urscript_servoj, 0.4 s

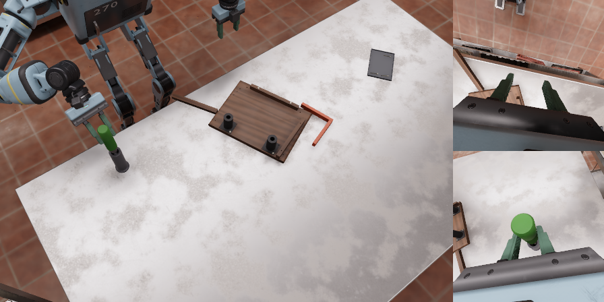R joints 81 59 -44 122 -132 79 -134, 573 -294 969, 70 7 -71, 10 -100 -1, 33. L joints 94 62 -57 129 -92 106 -117, 398 284 931, 0 0 -100, 0 100 0, 60. Torso joints 384. Base. Camera 1263 -353 1961, -39 29 -88, 58 81 1
servoj([1.4124, 1.0243, -0.7611, 2.1329, -2.3078, 1.3777, -2.3410]) # right
rq_move(179) # right
servoj([1.6457, 1.0838, -0.9900, 2.2487, -1.6012, 1.8422, -2.0357]) # left
rq_move(117) # left
set_torso([0.384])
set_base([0.000, 0.000, 0.0000])

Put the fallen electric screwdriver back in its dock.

servoj([1.3953, 1.0257, -0.7690, 2.1300, -2.3263, 1.3597, -2.3401]) # right
rq_move(254) # right
